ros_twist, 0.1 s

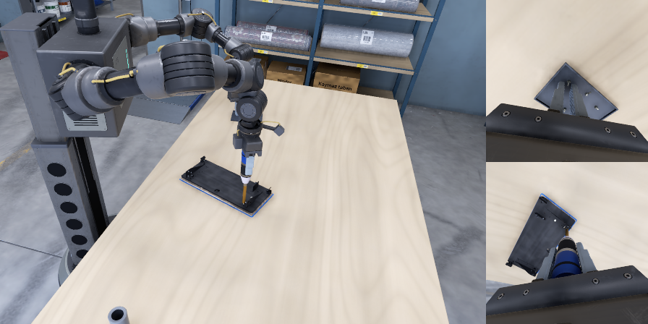R 526 -282 941, 0 0 -100, 17 -99 0, 35. L 562 371 775, -1 0 -100, 95 31 0, 12. Base. Camera 402 -1124 1575, 11 80 -59, 99 -9 6

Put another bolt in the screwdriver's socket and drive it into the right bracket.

right_twist: {linear: {x: -0.003, y: -0.001, z: -0.011}, angular: {x: 0.00, y: 0.00, z: 0.00}}
right_gripper: {position: 0.025}
left_twist: {linear: {x: -0.003, y: -0.001, z: -0.003}, angular: {x: 0.00, y: 0.00, z: 0.00}}
left_gripper: {position: 0.000}
cmd_vel: {linear: {x: 0.000, y: 0.000}, angular: {z: 0.00}}
